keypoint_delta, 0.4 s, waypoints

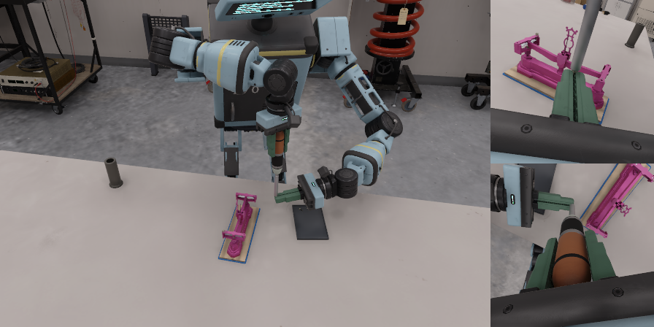R 86 574 832, 1 100 0, -84 1 -54, 30. L 99 750 833, -98 13 -17, -18 0 98, 2. Base. Camera 861, 0 60 80, 100 0 0

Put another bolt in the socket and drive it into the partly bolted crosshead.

R500504501475500482525499515 L499513501499469493498469502 B500500500
